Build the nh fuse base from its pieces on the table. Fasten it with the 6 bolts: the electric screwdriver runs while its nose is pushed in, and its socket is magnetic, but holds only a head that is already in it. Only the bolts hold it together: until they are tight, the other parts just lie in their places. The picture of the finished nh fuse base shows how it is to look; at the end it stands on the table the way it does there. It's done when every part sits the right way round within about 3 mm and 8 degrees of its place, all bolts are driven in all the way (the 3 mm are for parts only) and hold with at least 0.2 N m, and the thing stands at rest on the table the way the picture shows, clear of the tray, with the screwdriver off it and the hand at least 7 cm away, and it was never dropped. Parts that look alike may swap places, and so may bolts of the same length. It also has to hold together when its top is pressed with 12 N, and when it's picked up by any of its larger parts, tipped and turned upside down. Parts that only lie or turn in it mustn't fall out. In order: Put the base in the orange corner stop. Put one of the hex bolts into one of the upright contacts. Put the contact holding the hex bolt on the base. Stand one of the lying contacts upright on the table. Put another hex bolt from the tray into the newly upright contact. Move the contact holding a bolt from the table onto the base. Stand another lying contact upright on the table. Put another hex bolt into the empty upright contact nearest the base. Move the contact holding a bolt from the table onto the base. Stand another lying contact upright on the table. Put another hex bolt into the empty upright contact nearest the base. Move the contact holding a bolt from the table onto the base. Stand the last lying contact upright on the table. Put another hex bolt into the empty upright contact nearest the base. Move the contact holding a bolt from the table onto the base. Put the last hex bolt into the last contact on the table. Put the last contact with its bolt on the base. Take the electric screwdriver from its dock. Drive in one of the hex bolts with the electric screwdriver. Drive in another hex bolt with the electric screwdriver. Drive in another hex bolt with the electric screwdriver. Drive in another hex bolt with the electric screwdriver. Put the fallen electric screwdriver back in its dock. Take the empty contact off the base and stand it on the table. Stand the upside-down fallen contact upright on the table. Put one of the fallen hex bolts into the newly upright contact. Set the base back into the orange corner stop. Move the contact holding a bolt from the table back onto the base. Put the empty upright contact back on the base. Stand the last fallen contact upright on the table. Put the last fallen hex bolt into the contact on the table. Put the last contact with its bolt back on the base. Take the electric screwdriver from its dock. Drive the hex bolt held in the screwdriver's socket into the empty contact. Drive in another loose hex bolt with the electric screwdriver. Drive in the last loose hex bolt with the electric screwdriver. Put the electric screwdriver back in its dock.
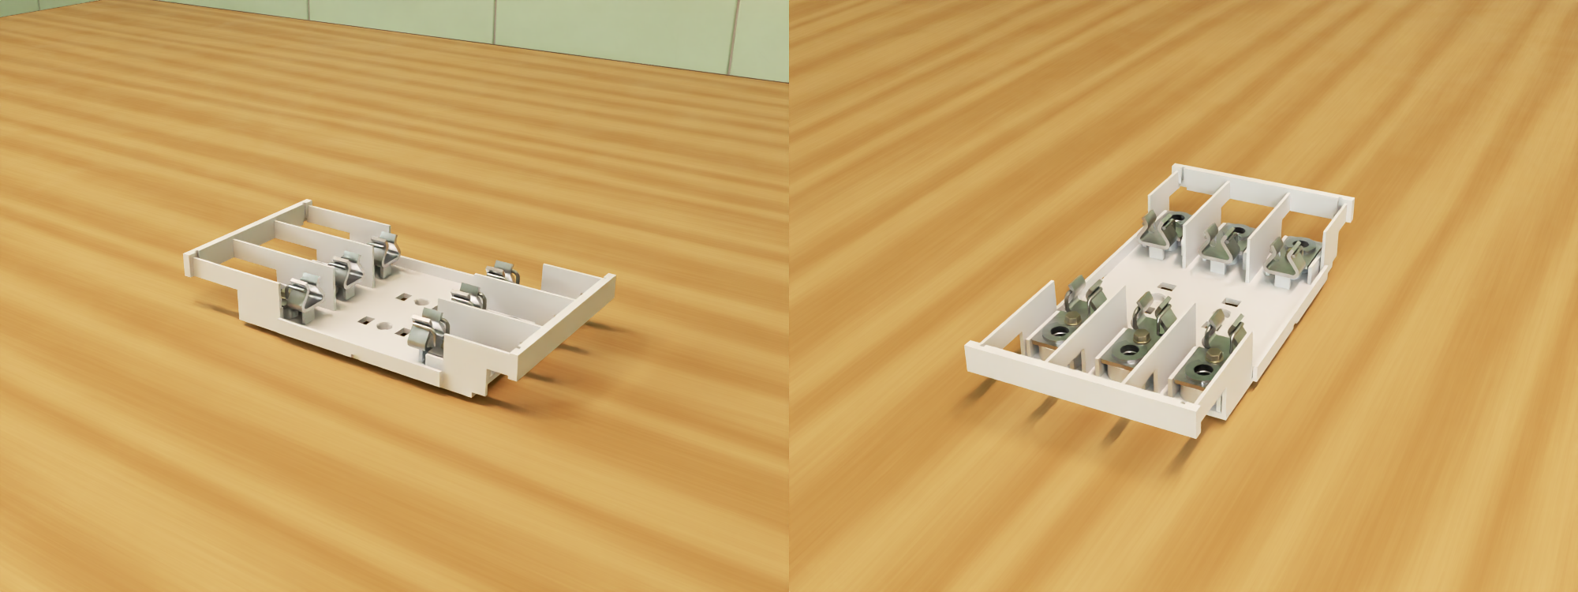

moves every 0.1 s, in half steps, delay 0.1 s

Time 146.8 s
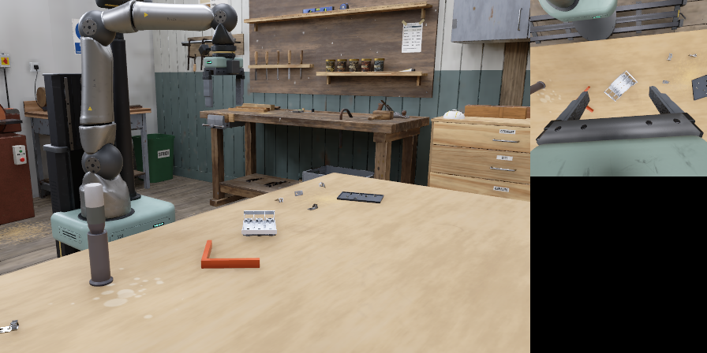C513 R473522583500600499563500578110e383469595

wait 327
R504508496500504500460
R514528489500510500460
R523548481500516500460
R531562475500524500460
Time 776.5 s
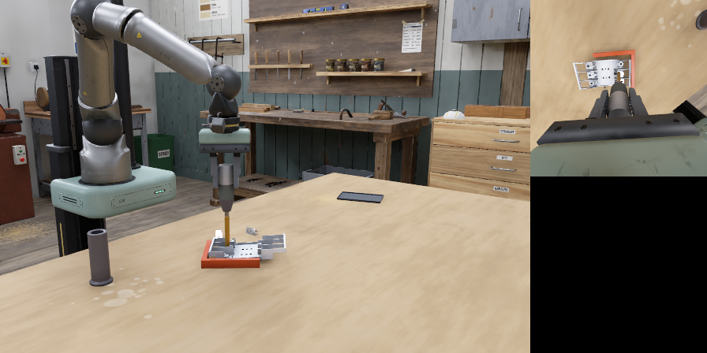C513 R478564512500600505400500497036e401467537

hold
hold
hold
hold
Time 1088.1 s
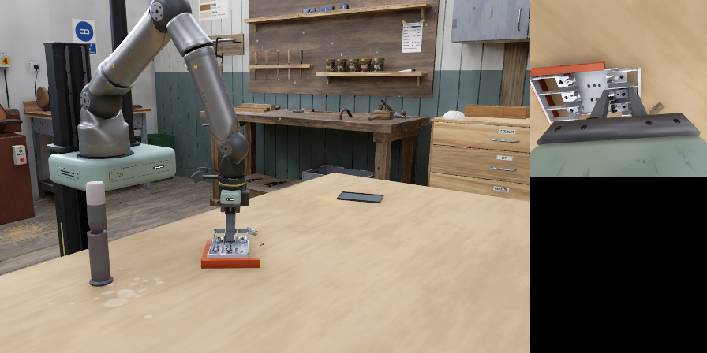C513 R478602534496600502497498600033e443464551

hold
hold
hold
hold
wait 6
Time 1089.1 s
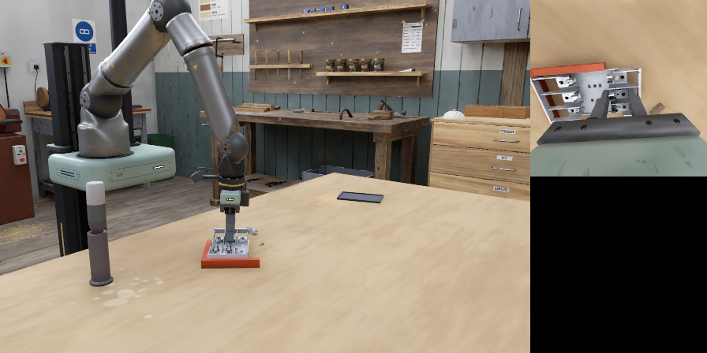C513 R478602534496600502497498600033e443464551

hold
hold
hold
hold
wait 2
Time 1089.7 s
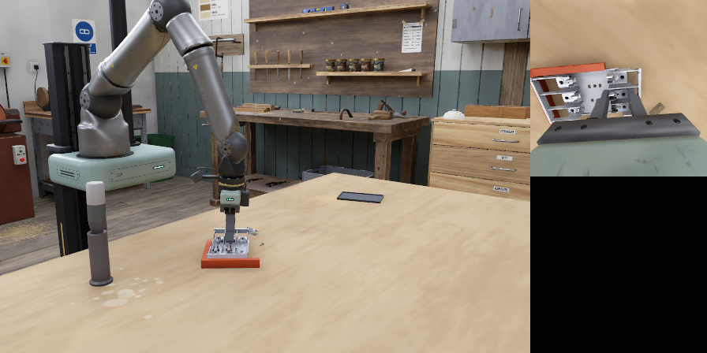C513 R478602534496600502497498600033e443464551

hold
hold
R500504500
R500510500
R500510500
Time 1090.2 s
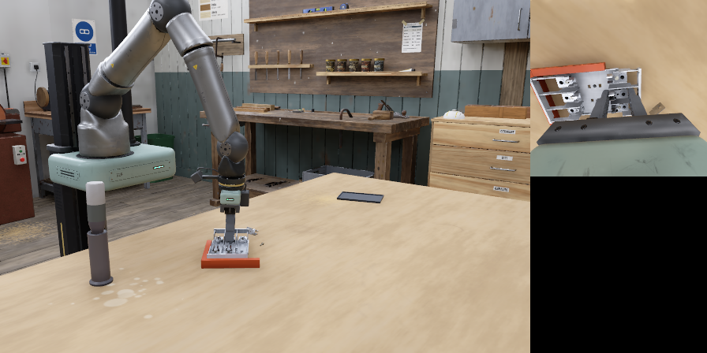C513 R478603534496600502497498600033e443464551

R500504500
hold
hold
hold
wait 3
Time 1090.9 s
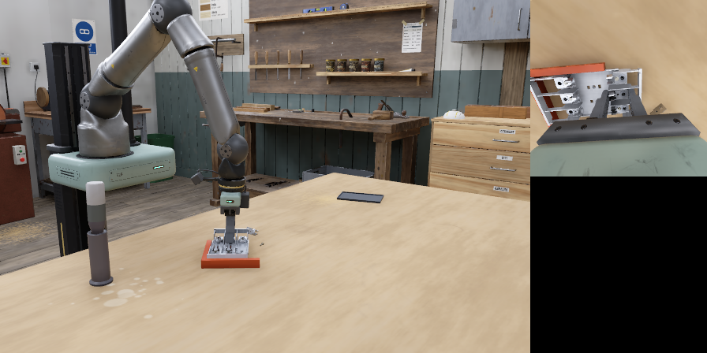C513 R478604534496600502497498600033e444465551

hold
hold
hold
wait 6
R500502500500500500506
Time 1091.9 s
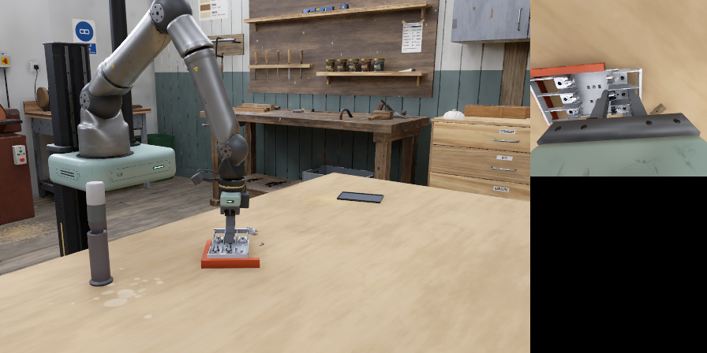C513 R478604534496600502497498600033e444465551

hold
hold
hold
hold
hold
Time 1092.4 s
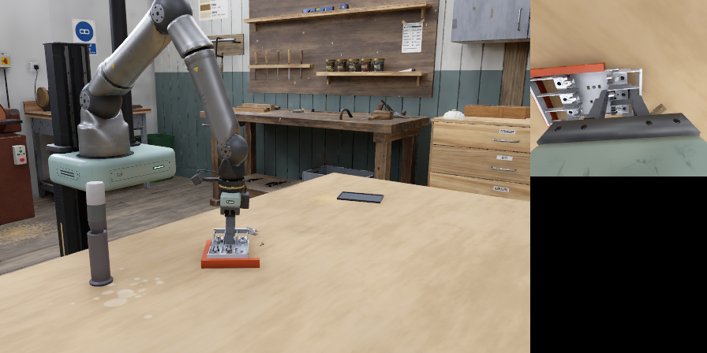C513 R478604534496600502497498600039e444465550

hold
hold
hold
hold
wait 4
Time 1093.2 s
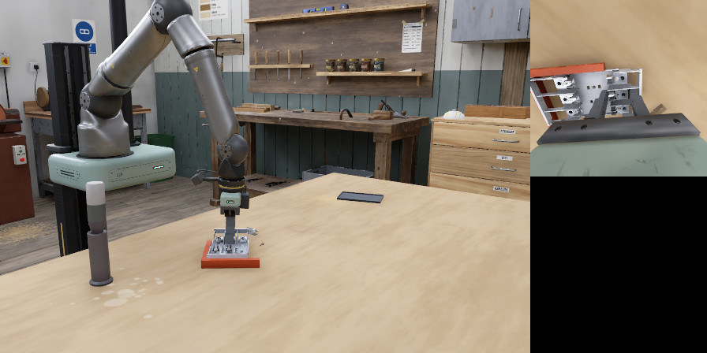C513 R478604534496600502497498600039e444465550

hold
hold
hold
hold
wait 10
